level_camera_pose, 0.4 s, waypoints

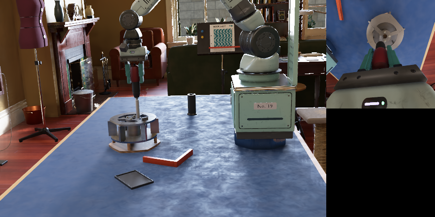R -118 270 1529, 0 100 0, -99 0 12, 37. Camera 528, -1 25 97, 100 5 0
R470567632500600500401500512037

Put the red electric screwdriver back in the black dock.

R471568632500600500401500513000
